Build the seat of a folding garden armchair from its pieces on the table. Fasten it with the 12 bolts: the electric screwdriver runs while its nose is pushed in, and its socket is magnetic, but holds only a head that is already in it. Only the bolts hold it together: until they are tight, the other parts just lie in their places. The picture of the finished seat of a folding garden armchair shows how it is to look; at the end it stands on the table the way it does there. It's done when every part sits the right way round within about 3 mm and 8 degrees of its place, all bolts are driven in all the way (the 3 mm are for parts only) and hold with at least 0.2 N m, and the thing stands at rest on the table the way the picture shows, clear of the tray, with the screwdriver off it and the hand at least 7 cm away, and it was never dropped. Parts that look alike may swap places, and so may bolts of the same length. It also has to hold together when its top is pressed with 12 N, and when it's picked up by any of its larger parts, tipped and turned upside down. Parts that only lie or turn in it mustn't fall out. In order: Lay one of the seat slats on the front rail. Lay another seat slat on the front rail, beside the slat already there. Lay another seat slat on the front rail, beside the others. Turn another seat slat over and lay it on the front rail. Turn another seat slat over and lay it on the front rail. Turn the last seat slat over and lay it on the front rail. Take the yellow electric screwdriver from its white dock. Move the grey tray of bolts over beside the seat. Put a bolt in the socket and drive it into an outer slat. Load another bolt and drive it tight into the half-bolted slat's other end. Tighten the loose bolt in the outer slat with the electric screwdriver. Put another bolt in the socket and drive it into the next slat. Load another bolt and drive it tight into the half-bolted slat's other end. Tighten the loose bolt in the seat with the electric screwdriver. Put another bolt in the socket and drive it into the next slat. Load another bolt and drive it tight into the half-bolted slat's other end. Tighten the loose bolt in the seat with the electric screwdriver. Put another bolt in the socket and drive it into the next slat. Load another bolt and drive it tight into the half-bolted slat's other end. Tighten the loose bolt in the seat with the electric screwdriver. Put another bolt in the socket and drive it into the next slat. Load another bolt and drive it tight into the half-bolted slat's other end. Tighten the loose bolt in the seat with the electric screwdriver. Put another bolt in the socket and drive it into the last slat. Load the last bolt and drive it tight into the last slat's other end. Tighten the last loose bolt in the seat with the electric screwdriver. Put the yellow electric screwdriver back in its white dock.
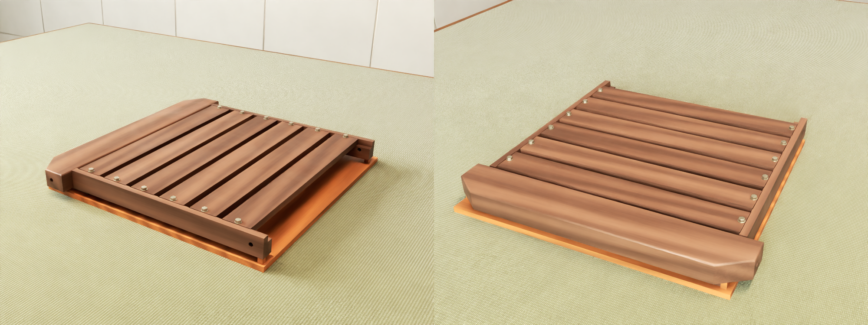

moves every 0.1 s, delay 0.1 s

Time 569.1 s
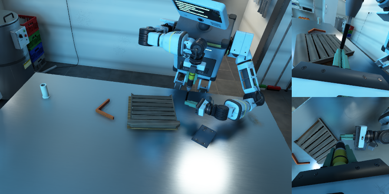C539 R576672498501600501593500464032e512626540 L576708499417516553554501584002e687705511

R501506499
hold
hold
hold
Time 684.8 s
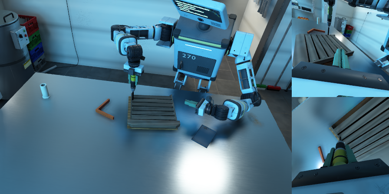C539 R496694519501600500594500465032e466645590 L576708499417515554554500584002e684708514

L500501500500500500500
hold
L500500500
hold
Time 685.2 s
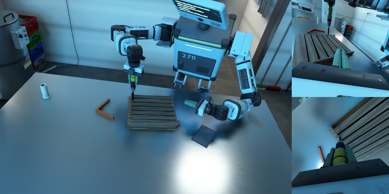C539 R496694519500600500593500464032e466645590 L576708500417515554554500584002e684708514

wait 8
R500504500500498500500
R500502500500496500500
R499485500
R500463501e501485500
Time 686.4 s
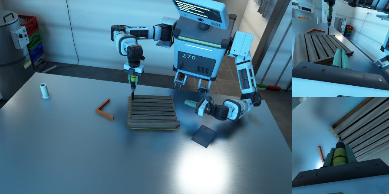C539 R496692519500600500594500467032e466644590 L576708499417515554554500584002e684708514

R508465501 Le502498498
R521484501e503491492
R534501501
R542499500
